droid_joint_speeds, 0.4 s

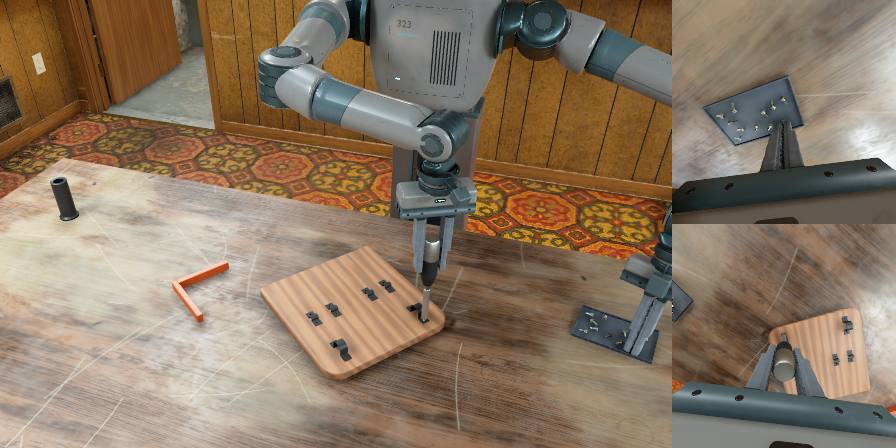R joints 90 -2 -93 74 -89 87 49, 614 127 168, -1 0 -100, 45 -89 0, 32. L joints 37 75 -54 101 75 -59 -1, 552 515 18, 27 -13 -95, 41 91 -1, 3. Torso joints 692. Base. Camera 1486 259 857, -77 -28 -57, -33 94 -1

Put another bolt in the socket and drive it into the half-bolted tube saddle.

[-0.02, 0.00, -0.01, -0.01, -0.01, -0.02, 0.00, 0.83, 0.09, 0.05, 0.05, 0.11, 0.03, -0.16, 0.11, 1.00, 0.000, 0.000, 0.000, 0.000]
